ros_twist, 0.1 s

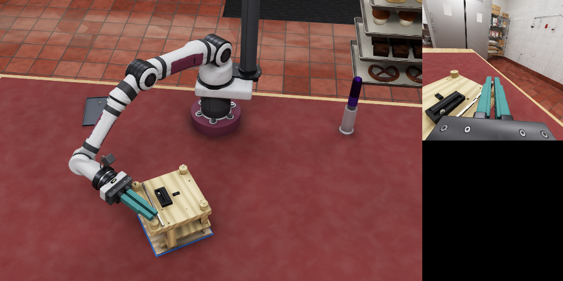R 549 -97 167, 50 86 -15, 87 -50 3, 6. Camera 1340 169 1224, -71 -10 -70, -13 99 -1

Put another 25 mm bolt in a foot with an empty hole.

twist: {linear: {x: 0.000, y: 0.000, z: -0.020}, angular: {x: -0.06, y: -0.02, z: 0.00}}
gripper: {position: 0.003}
